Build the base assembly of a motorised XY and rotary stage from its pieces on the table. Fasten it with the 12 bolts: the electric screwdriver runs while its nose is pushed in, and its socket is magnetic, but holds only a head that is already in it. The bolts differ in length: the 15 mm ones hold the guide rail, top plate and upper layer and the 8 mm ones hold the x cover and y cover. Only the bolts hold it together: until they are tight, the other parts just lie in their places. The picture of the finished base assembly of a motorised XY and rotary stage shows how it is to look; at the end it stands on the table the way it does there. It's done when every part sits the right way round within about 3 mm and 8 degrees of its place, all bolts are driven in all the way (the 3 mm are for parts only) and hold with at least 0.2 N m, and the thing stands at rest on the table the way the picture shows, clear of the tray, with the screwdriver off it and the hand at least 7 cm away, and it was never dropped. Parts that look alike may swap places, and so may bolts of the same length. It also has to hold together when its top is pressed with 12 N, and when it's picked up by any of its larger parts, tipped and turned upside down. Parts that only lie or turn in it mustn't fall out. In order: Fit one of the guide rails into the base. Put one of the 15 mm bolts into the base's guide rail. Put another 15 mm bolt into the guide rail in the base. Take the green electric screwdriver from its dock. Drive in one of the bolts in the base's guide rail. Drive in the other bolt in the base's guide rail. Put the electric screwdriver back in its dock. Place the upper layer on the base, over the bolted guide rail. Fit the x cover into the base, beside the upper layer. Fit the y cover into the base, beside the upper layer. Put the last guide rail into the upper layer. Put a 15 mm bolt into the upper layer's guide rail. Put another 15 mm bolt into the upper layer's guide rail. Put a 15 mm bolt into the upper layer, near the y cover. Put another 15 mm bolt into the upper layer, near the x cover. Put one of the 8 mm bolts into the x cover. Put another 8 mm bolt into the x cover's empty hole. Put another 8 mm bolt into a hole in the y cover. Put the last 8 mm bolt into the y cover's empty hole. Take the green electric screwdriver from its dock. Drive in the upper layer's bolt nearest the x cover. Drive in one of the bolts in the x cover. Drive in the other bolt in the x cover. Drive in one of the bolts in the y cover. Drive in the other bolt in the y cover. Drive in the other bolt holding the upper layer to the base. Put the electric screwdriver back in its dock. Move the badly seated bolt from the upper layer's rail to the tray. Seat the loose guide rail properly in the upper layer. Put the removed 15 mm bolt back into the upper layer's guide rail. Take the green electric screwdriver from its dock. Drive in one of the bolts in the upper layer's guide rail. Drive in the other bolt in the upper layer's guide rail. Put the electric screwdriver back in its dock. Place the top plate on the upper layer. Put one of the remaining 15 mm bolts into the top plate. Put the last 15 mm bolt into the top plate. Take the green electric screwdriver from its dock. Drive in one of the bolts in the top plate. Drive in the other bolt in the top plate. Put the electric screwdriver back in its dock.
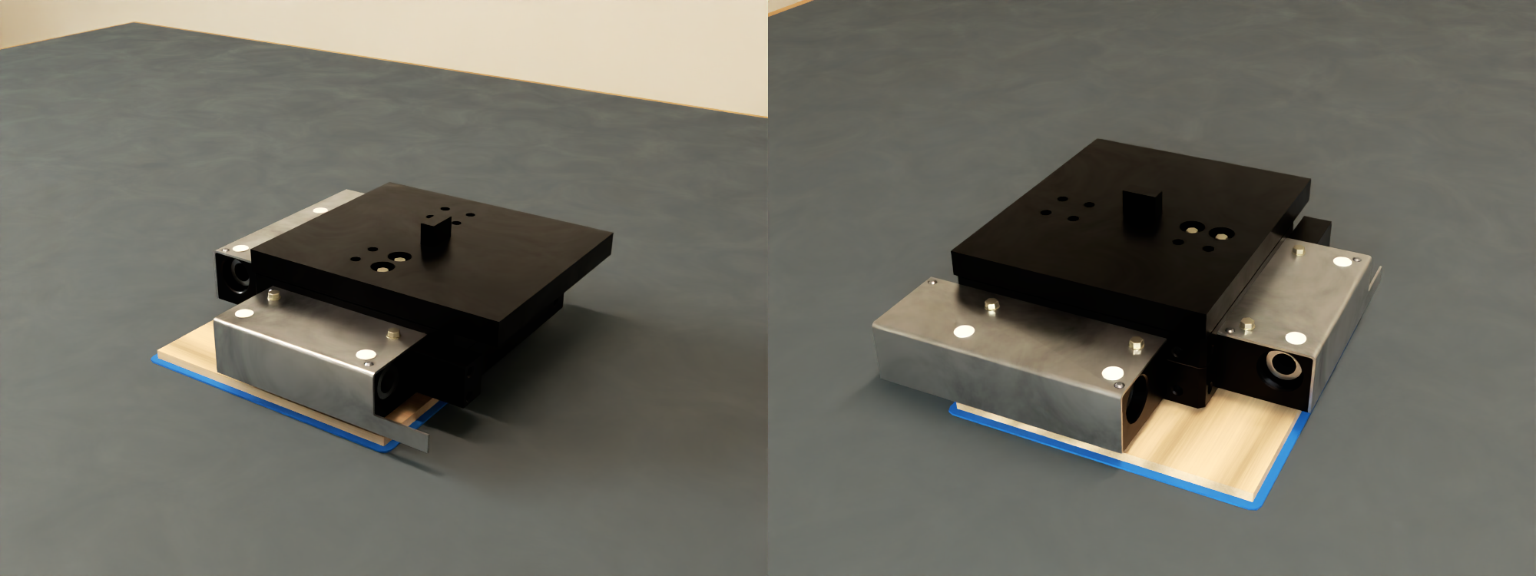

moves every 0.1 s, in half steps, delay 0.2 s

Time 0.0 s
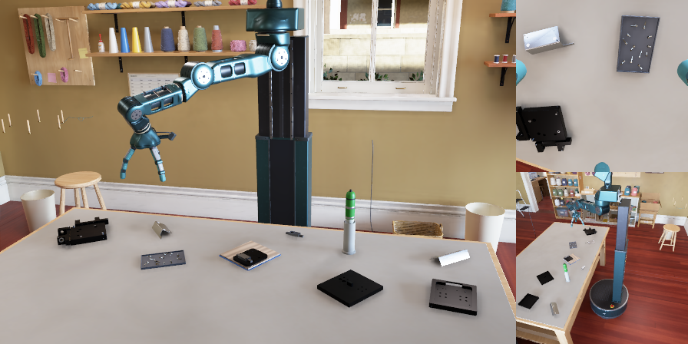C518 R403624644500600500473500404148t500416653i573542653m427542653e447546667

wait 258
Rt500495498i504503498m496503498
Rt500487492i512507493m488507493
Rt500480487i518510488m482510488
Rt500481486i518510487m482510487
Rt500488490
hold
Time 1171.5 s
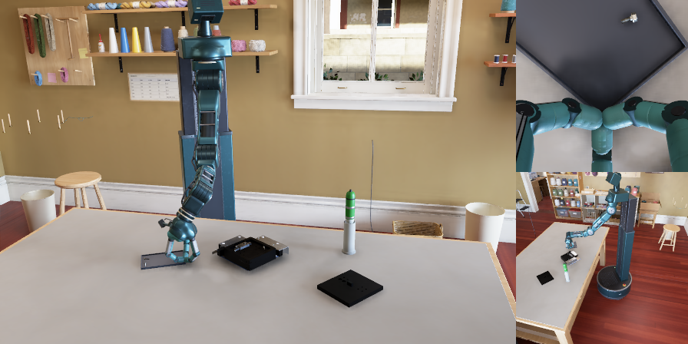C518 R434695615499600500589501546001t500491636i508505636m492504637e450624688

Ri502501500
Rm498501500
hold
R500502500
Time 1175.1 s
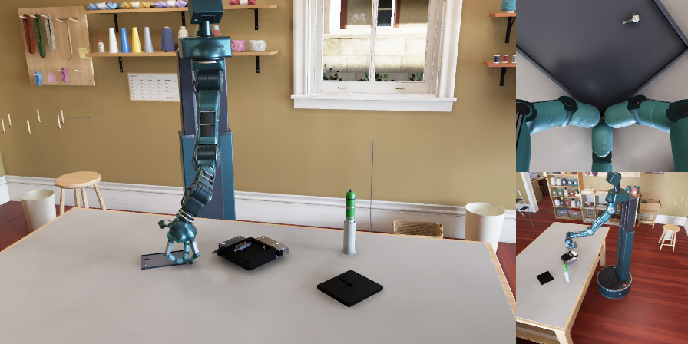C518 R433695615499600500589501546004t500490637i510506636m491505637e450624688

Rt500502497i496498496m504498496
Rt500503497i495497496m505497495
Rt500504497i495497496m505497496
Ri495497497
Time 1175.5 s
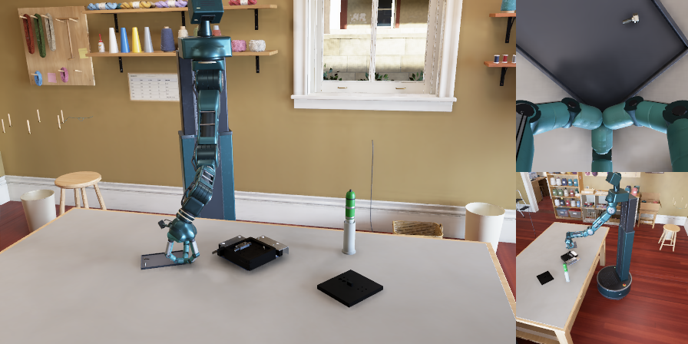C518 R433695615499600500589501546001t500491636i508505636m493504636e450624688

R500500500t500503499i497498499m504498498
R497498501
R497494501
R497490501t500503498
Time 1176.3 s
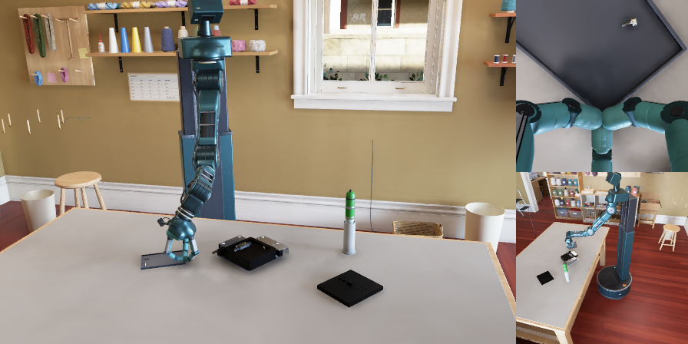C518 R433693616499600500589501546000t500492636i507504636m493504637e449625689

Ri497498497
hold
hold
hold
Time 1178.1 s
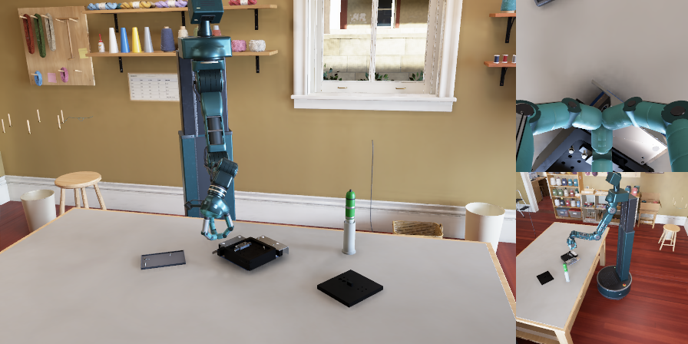C518 R462680629500600499559500581000t500491636i507504636m493504636e458636706

R579492535501466498500m501499499
R564500528501472498500m501499499
R540514518501480498500m501499499
R520528509m501499499
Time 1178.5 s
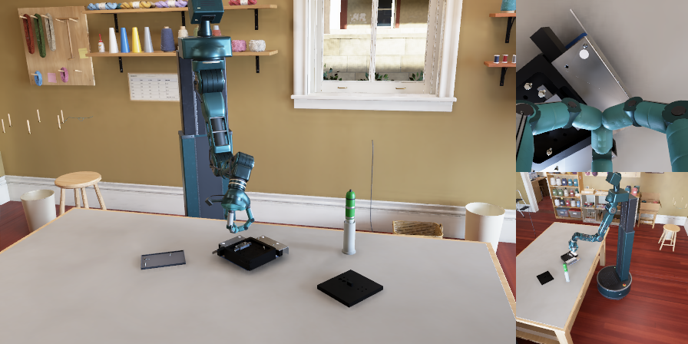C518 R479678637500600500536500593000t500491636i508504636m493504636e462639712

R505528504m501499499
Rm501499499
hold
hold
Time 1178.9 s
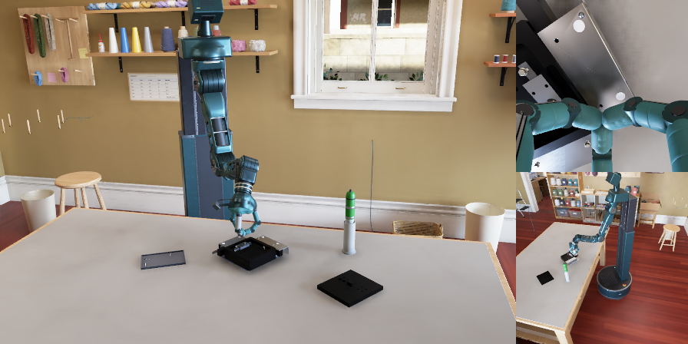C518 R483683639501600500530500595000t500491636i508504636m493504636e463639715

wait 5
Ri499499500
hold
hold
hold
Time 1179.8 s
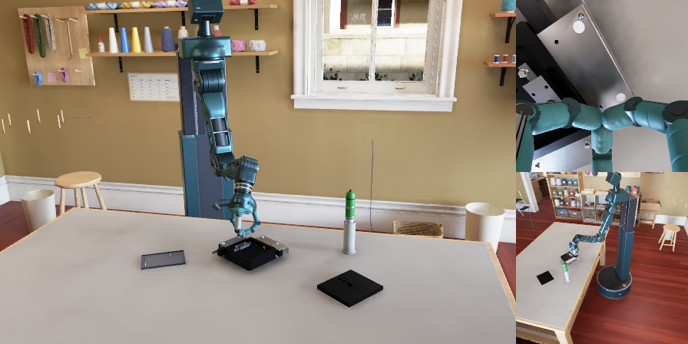C518 R483682639501600500530500595000t500491636i508504636m493504636e463640715

Ri500499499
Ri500499499
Ri500499499
R500502500i499499499
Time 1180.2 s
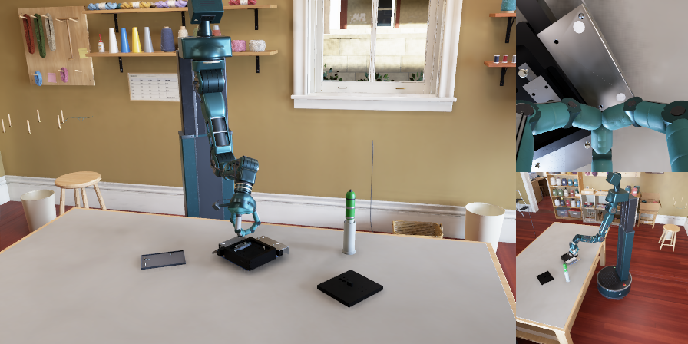C518 R483682639501600500530500595000t500491636i508504636m493504636e463640715

R500506500m501499500
R500508500
R501508498
Ri499499499
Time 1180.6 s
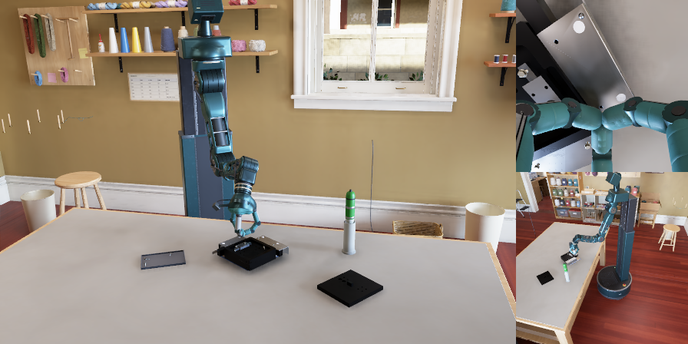C518 R483683639501600500530500595000t500491636i508504636m493504636e463640715

Ri499499499
Ri499499499
Ri499499499
Ri499499499
Ri499499499
R500504500
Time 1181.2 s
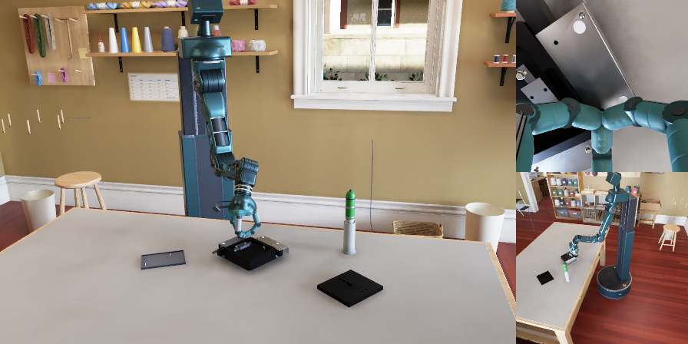C518 R483684639501600500530500595000t500491636i508505636m493504637e463640715

R499508502
hold
R500502500
Rm502499499
Rt500501500
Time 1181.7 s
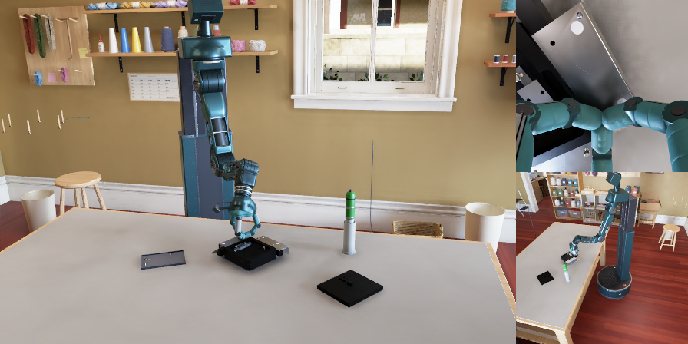C518 R483685639501600500530499595000t500491636i508505636m493504637e463640715

hold
hold
R500502500
hold
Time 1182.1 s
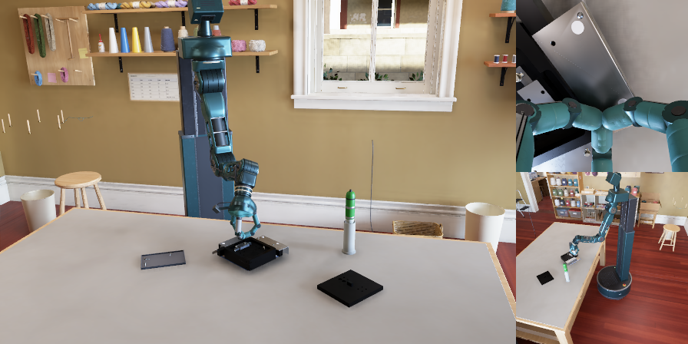C518 R483685639501600500530500595000t500492636i508504636m494504636e463640715

hold
hold
hold
hold
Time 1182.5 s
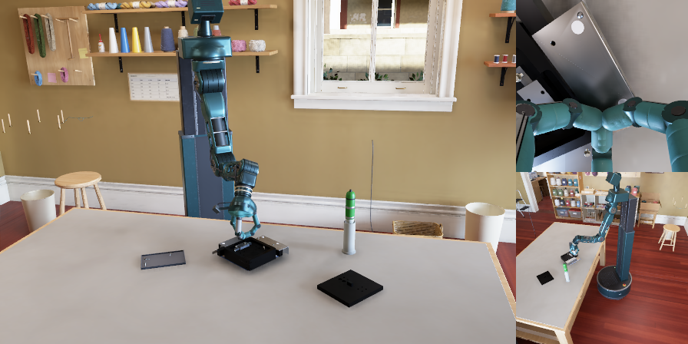C518 R483685639501600500530500595000t500492636i507504635m494503636e463640715

hold
R500502500
R500504500
hold
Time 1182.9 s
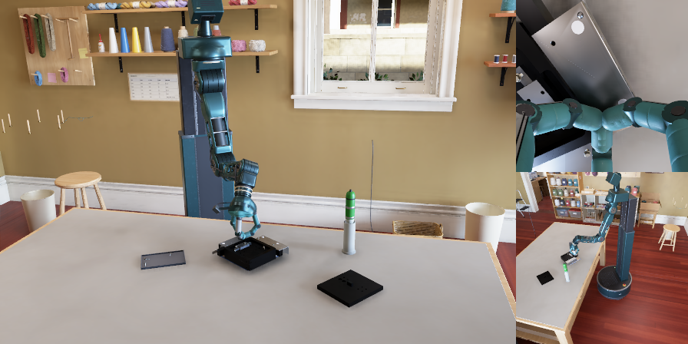C518 R483685639501600500530500595000t500492636i507504635m494503636e463640715

hold
hold
hold
hold
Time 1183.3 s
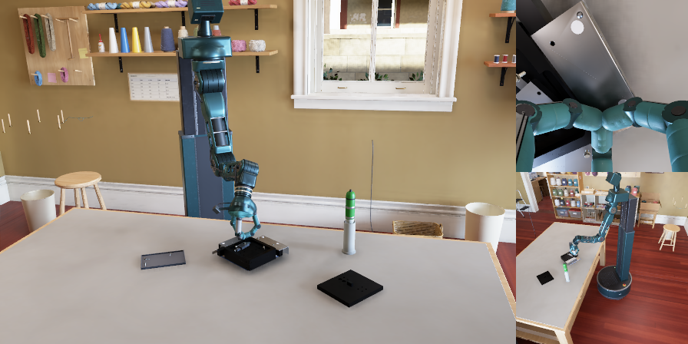C518 R483685639501600500530500595000t500492636i508505635m494504636e463640715

hold
hold
R500500500
R500496500
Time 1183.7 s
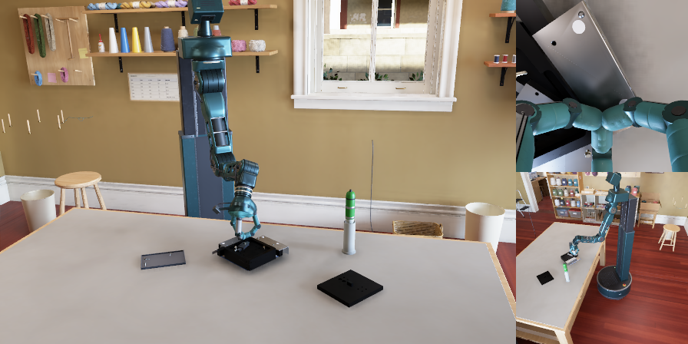C518 R483686639501600500530500595000t500492636i507504635m494503636e463640715

R500492500
hold
hold
hold
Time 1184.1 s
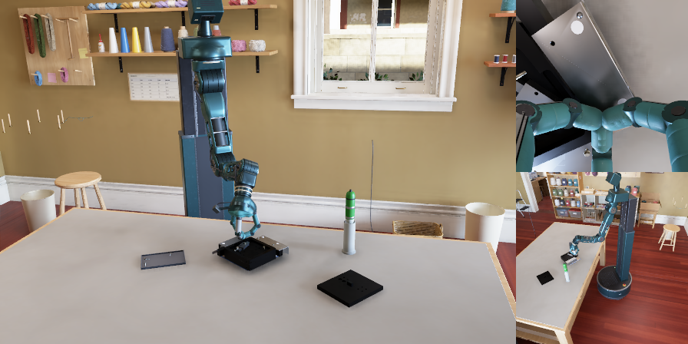C518 R483685639501600500530499595000t500492636i507504635m495503636e463640715

R499498497
hold
hold
hold
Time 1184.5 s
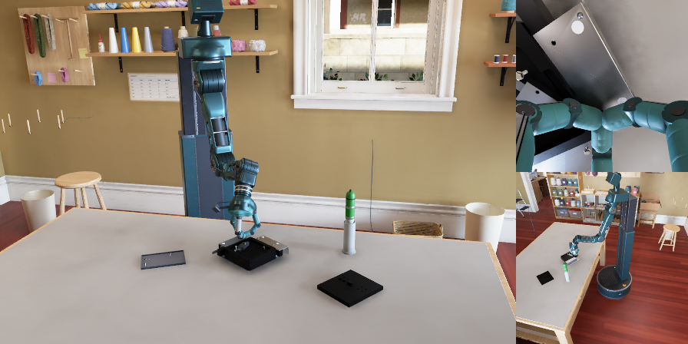C518 R483684639501600500530500595000t500492636i507504635m495503636e463640715

hold
hold
R500504500
R500508500
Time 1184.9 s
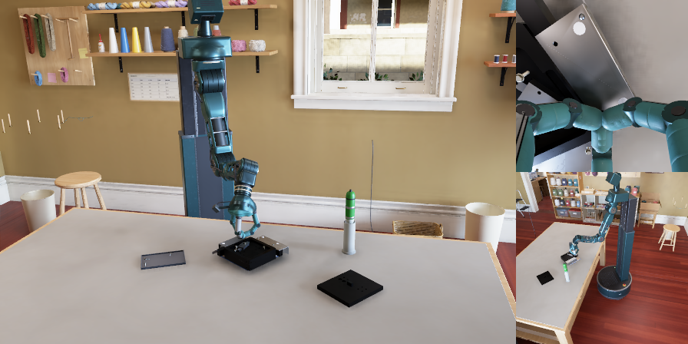C518 R483684639501600500530500595000t500492636i507504635m495503636e463640715

hold
R500504500
hold
hold
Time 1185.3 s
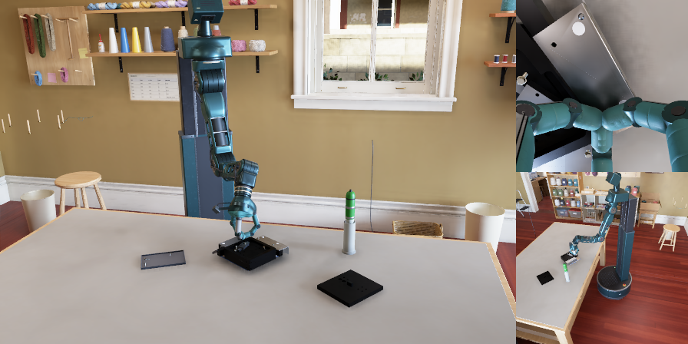C518 R483685639501600500530500595000t500492636i507504635m495503636e463640715

hold
hold
R500502500
hold
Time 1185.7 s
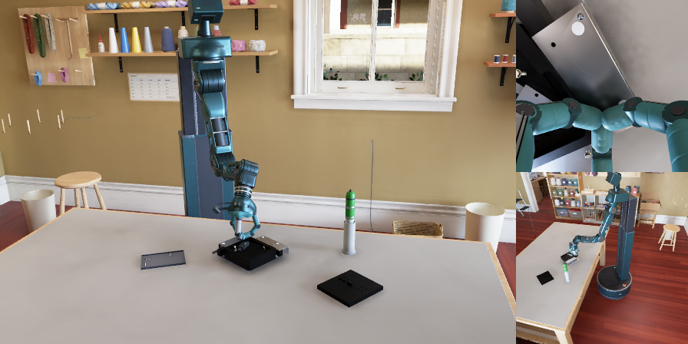C518 R483686639501600500530500595000t500492636i507504635m494503636e463640715

hold
R500502500
hold
hold
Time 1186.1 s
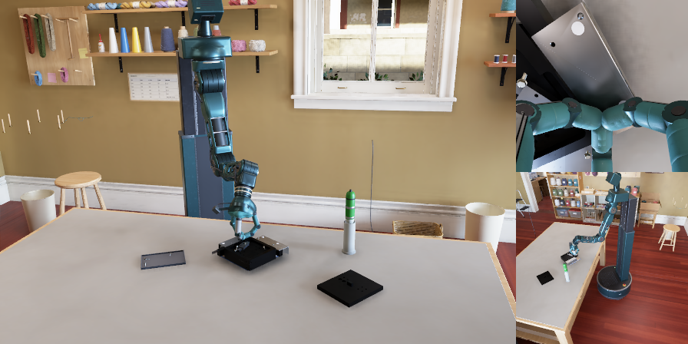C518 R483686639501600500530500595000t500492636i507504635m494503636e463640715

hold
hold
hold
R500496500
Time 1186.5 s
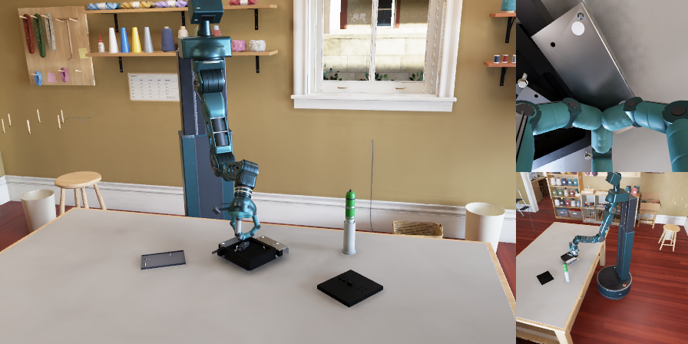C518 R483686639501600500530500595000t500492636i507504635m494503636e463640715

R500492500
hold
hold
R500498500
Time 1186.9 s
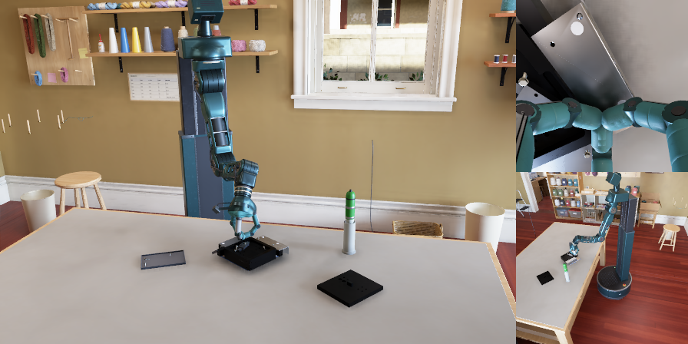C518 R483685639501600500530499595000t500492636i507504635m495503636e463640715

R501498498
hold
hold
hold
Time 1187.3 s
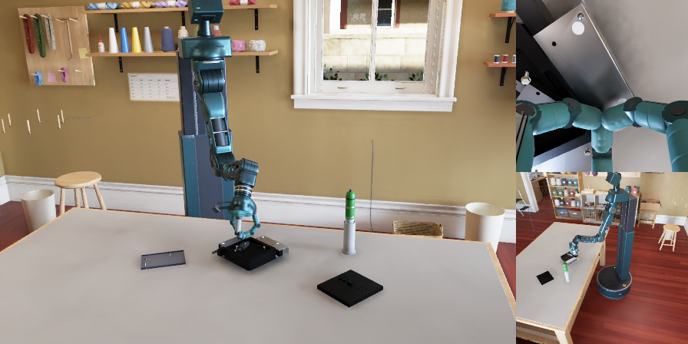C518 R483685639501600500530500595000t500492636i507504635m495503636e463640715

hold
hold
Ri499499500
R500504500
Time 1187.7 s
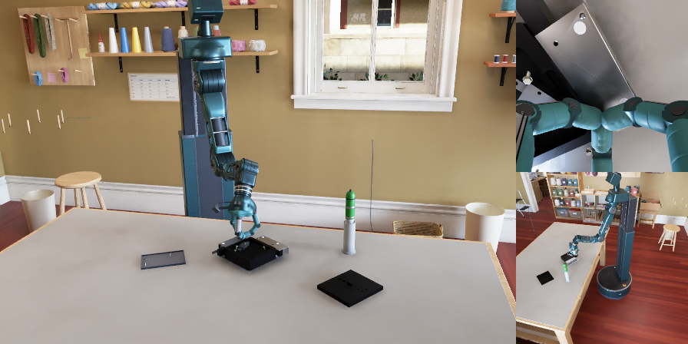C518 R483685638501600500530500595000t500492636i507504635m495503636e463640715

R500506500t500502499
hold
R500502500
hold
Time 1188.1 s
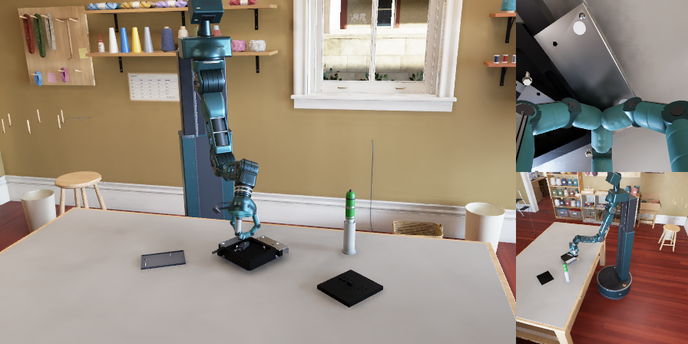C518 R483685638501600500530500595000t500491637i507504635m494503636e463640715

hold
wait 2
R500502500
hold
hold
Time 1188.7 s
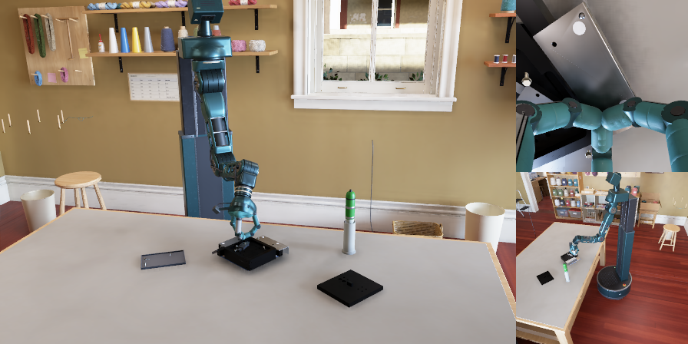C518 R483686638501600500530500595000t500492637i507504635m494503636e463640715

hold
hold
hold
R498502499
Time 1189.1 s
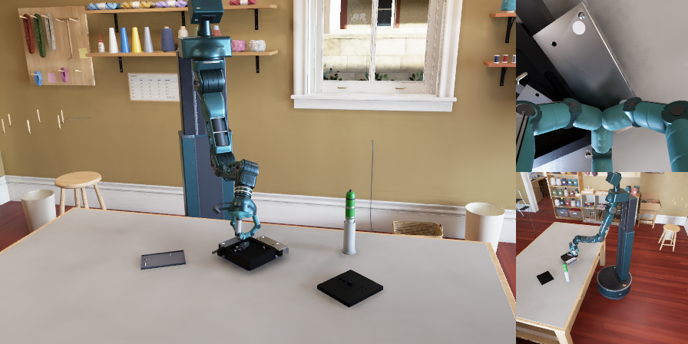C518 R483686638501600500530500595000t500492636i507504635m494503636e463640715

hold
R500500500
R500496500
R500494500
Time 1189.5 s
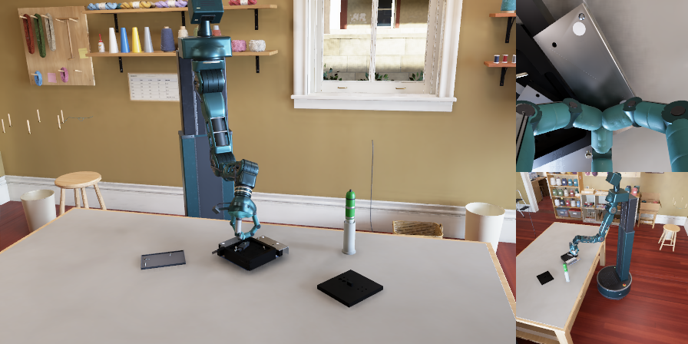C518 R483686639501600500530500595000t500492636i507504635m494504636e463640715

R500494500
hold
hold
hold
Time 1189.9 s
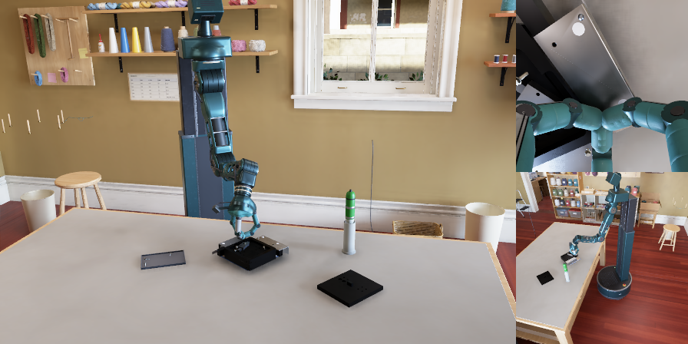C518 R483685639501600500530499595000t500492636i507504635m494503636e463640715

hold
hold
hold
hold
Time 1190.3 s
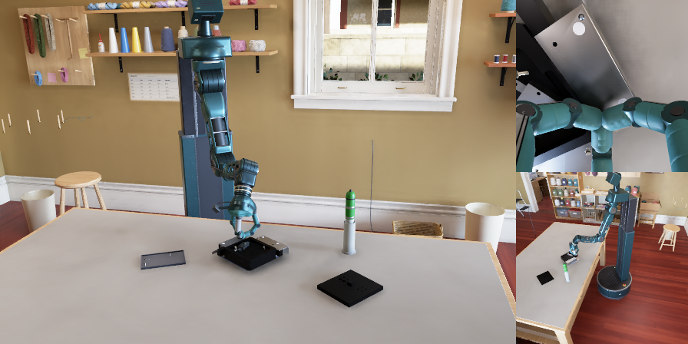C518 R483685639501600500530500595000t500492636i507504635m494503636e463640715

hold
R500502500
R499506502
R499506502
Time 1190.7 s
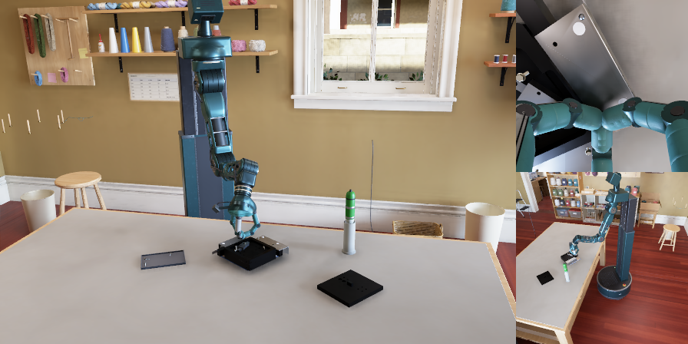C518 R483685639501600500530500595000t500492636i507504635m494503636e463640715

R500504500
hold
hold
hold
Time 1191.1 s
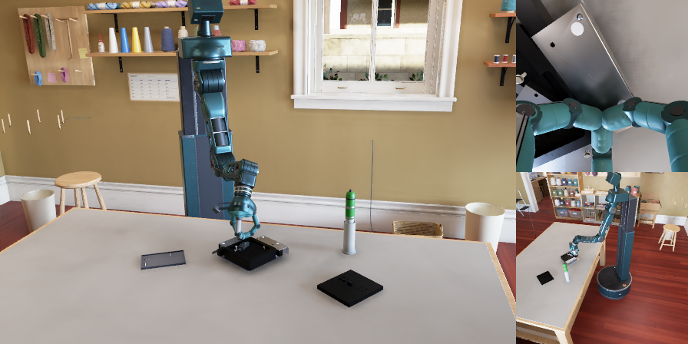C518 R483685639501600500530500595000t500492636i507504636m494504636e463640715

hold
hold
R500498500
R500494500
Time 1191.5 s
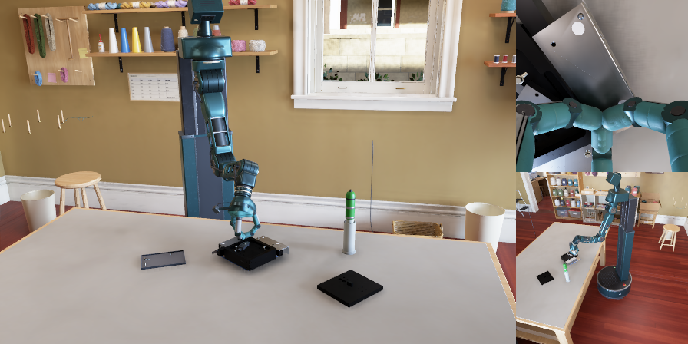C518 R483685639501600500530500595000t500492636i507504635m494503636e463640715

R500488500
R500484500
R500488500
R498494499
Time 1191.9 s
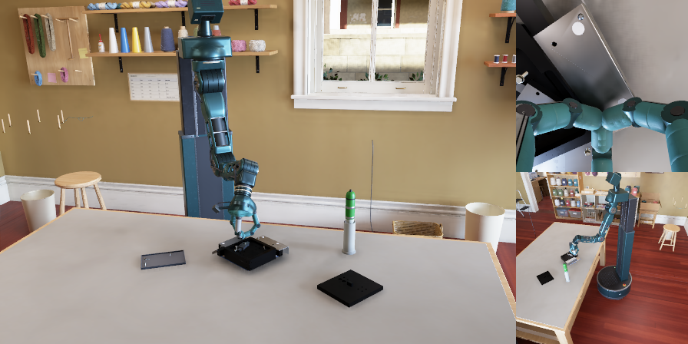C518 R483684639501600500530500595000t500492636i507504636m494503636e463640715

hold
R500500500
hold
hold
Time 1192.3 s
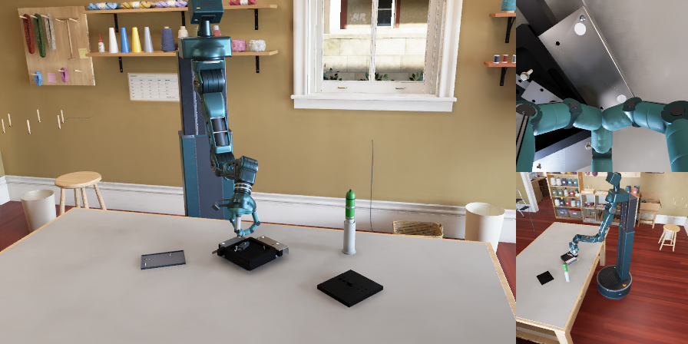C518 R483683639501600500530500595000t500492636i507504636m494503636e463639715

hold
hold
hold
hold
